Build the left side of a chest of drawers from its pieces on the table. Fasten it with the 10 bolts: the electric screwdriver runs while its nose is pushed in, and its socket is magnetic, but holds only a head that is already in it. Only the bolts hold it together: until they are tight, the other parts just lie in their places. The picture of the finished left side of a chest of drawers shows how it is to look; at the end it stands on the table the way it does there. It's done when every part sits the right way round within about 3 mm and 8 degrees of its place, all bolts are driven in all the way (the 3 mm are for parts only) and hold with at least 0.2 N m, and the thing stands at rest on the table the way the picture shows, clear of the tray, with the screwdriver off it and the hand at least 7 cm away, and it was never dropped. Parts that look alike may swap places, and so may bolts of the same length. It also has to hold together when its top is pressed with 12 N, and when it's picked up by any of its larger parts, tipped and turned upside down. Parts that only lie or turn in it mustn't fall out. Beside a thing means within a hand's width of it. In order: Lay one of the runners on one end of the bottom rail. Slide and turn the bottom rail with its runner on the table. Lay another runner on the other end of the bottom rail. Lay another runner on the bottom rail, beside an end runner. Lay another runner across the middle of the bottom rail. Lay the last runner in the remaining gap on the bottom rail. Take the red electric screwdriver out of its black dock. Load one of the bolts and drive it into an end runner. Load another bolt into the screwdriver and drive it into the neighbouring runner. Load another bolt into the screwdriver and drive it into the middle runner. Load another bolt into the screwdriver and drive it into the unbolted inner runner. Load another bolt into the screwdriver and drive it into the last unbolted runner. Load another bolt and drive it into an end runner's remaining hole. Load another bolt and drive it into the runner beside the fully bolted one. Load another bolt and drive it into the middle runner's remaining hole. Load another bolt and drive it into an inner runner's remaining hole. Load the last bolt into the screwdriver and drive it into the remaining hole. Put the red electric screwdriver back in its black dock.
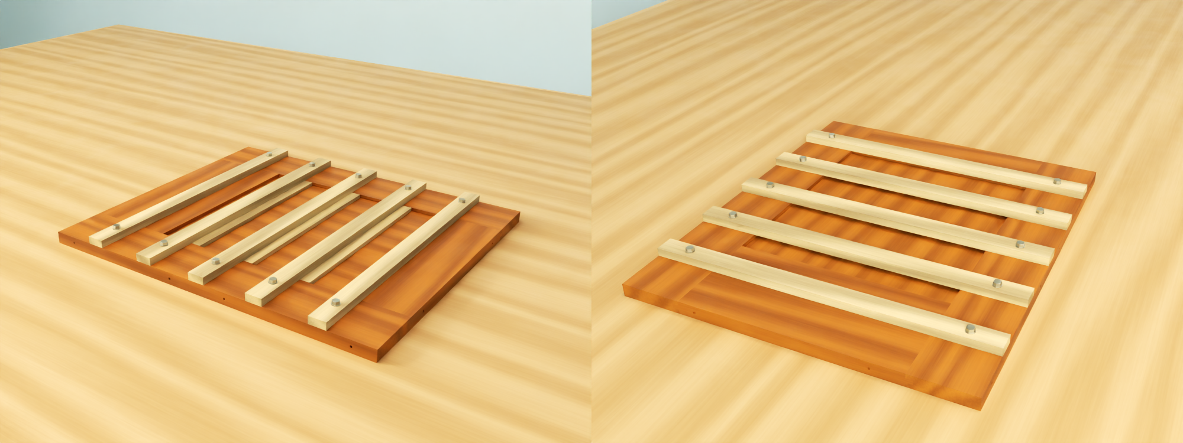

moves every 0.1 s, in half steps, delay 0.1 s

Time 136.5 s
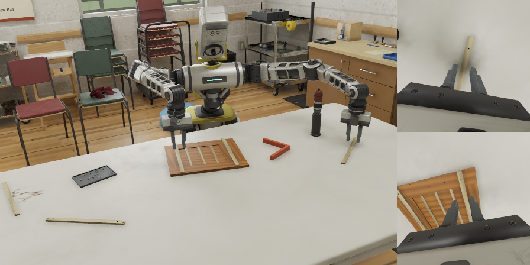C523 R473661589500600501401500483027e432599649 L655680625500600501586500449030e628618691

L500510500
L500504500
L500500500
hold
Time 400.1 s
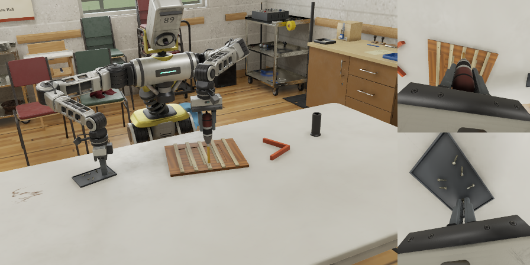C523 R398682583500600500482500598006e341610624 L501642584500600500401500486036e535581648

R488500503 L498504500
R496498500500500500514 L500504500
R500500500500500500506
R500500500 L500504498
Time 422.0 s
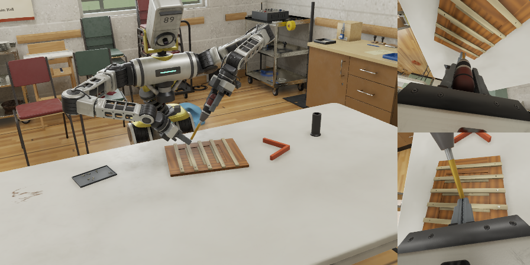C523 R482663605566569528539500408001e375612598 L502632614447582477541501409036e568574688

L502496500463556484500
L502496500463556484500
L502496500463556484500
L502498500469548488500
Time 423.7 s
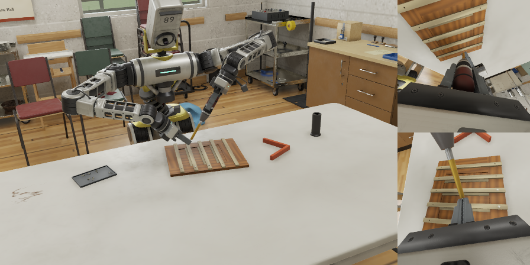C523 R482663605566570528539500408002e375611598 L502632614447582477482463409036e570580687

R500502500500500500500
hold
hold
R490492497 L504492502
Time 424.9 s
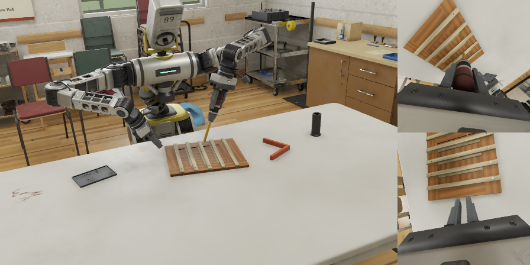C523 R447662596548586520525509404013e354606610 L510628602472595489429471436036e559574671

R391512479498516530500 L515500449498558466500
R390514477498516528500 L515502451500558468500
R390512475496518528500 L515510453504556470500
R390510475496518528500 L512522463505544476500
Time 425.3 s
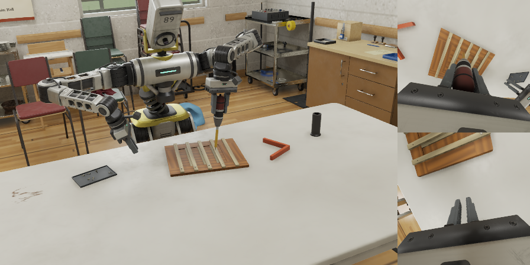C523 R423665591531594513510510401013e344606620 L513629591493600498404493473036e547575658

R392510474496516528500 L505538478503526486500
R392510474494518526500 L503542490502512494500
R390508475492518527500 L502534496500504498500
R392512476492518527500 L500518500
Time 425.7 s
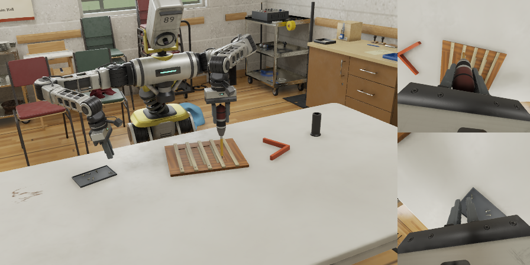C523 R397667585511599504493505400013e338606630 L514638587500600500401500486036e543579653

R401518478491516525500
R427526484493512518500 L500498500500500500500
R463534492 L500498500
R488530497
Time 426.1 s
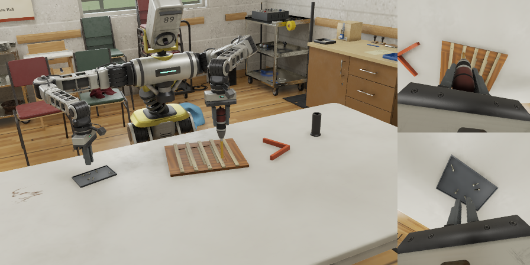C523 R384673582500600500485500401013e335607635 L514638587500600500401500486036e543579653

hold
hold
hold
hold
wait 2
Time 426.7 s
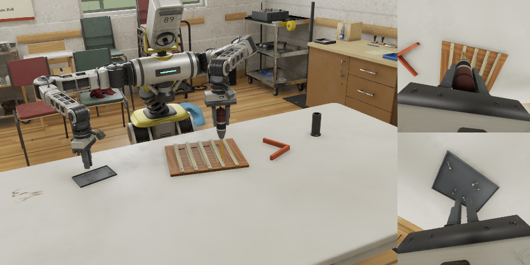C523 R384674582500600500485500401013e335607635 L514638587500600500401500486036e543579653

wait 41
R500506500 L500500500
R500518502500498502500 L500504498
R500526502500494502500 L500506496
R500526500500494500500 L500504496
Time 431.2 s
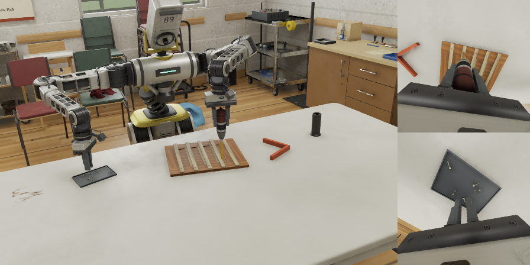C523 R384677582499600500487500401013e336607634 L514639587500600500401500486036e543580653

R500520500500496500500 L500502498
R500512500
R500510500 L500500500
R500508500 L500502500
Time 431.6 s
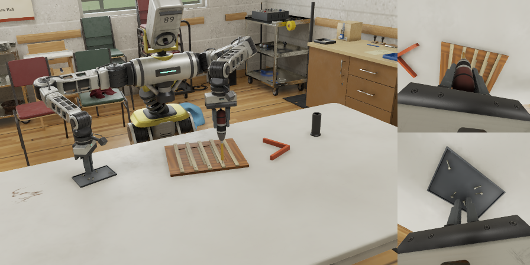C523 R384681582499600500489500401013e336608633 L514640587500600500401500486036e543580653

R500508500
R500508500 L500500502
R500506500 L500500502
R500504500 L500502500
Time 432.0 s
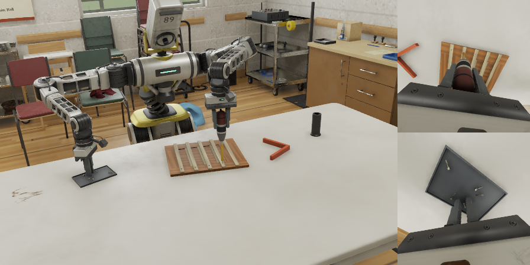C523 R384682582499600500489500401013e336608633 L514641587500600500401500486036e543580653

hold
L500500500
R500502500500500500487 L500500500
hold
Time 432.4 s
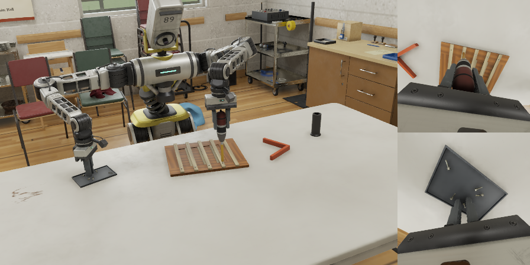C523 R384682582499600500489500401006e336608633 L514641587500600500401500486036e543581652

hold
hold
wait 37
R504502498 L498500500
R510500493 L498502500
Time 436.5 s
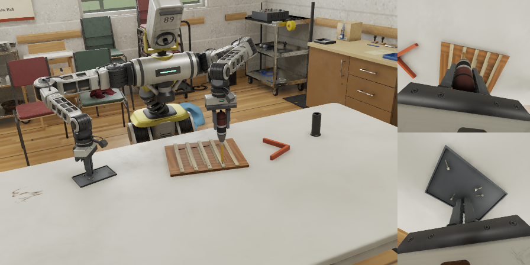C523 R384682582499600500489500401006e336608632 L514641587500600500401500485036e543581652

R515500491 L500504500
R517500491 L500504500
R513500491 L500502500
R506500496 L500502498
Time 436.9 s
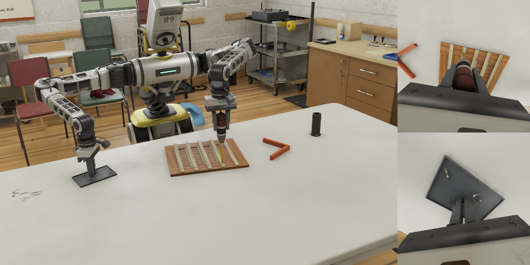C523 R387682580499600500489500401006e338608629 L514642587500600500401500486036e544581652

R502500500500500500515 L502504500
R500500500500498500506
R500500500 L500506502
L498508502
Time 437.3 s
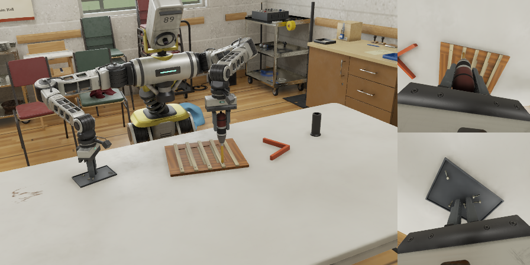C523 R387682580499600500490500400012e338608629 L514643587500600500401500486036e544581652

R496500500 L498508500
R486500503 L500508498
R482500503
R482500501 L502508500
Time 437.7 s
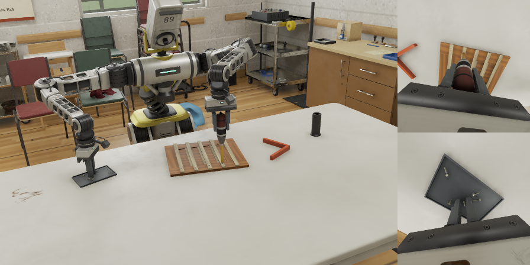C523 R385682580499600500490500400012e337608631 L514643587501600500401501485036e543582652

R486500501
R492502500 L500508500
hold
L500508500
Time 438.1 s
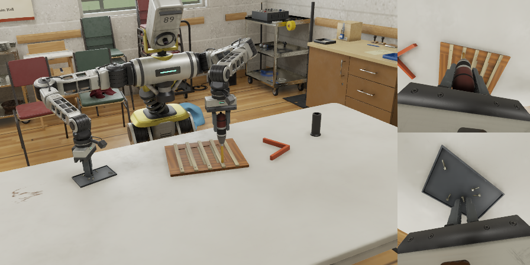C523 R383682581500600500490500400012e337608632 L514643587500600500401500485036e544582652

R500500500 L500508500
R500500500500500500488
hold
hold
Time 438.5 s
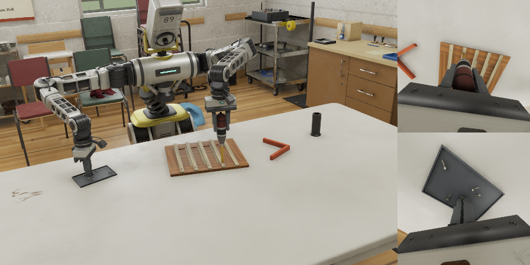C523 R383682581500600500490500400002e337608632 L514643587501600500401501485036e543582652

hold
hold
hold
L500508500
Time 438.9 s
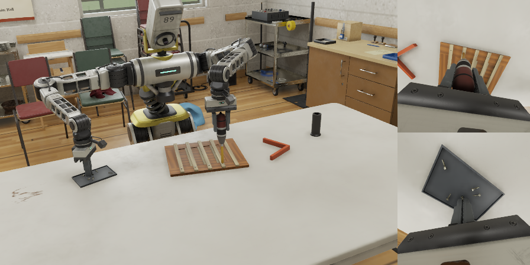C523 R383682581500600500490500400002e337608632 L514643587501600500401500485036e544582652

hold
hold
L500508500
hold
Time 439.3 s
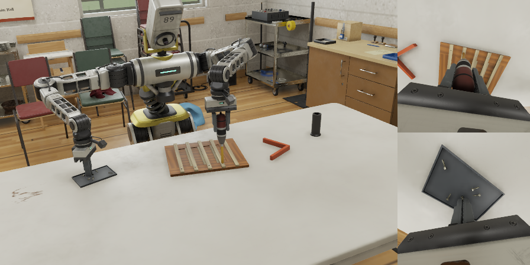C523 R383682581500600500490500400002e337608632 L514644587501600500401501485036e544582652

L500508500
hold
hold
L500508500
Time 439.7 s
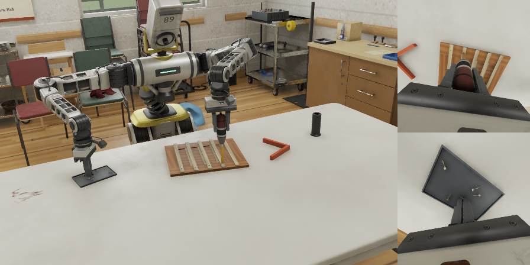C523 R383682581500600500490500400002e337608632 L514644587501600500401501485036e544582652

hold
L500508500
hold
L500508500
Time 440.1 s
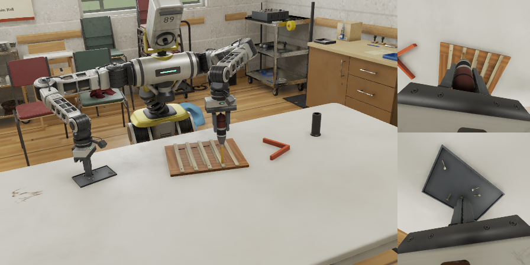C523 R383682581500600500490500400002e337608632 L514644587501600500401501485036e544582652

hold
L500508500
hold
L500508500
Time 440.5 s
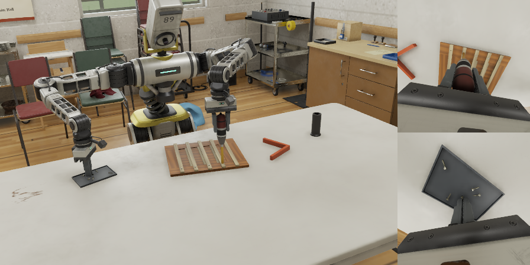C523 R383682581500600500490500400002e337608632 L514644587501600500401501485036e544582652

hold
L500510500
hold
hold
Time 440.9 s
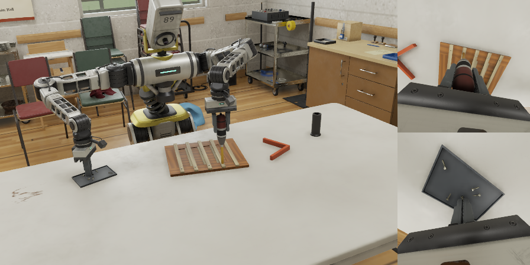C523 R383682581500600500490500400002e337608632 L514644587501600500401501485036e544582652

hold
hold
hold
hold
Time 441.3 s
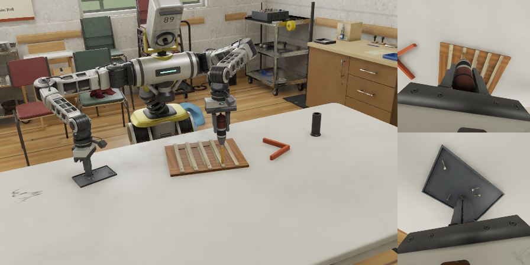C523 R383682581500600500490500400002e337608632 L514644587501600500401501485036e544582652

L500510500
hold
hold
hold
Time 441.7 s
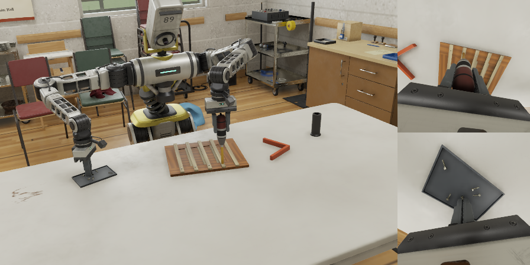C523 R383682581500600500490500400002e337608632 L514644587501600500401501485036e544582652

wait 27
R502488500500500498500
R504468500500500496500
R524458505500498492500
R561464512501496488500
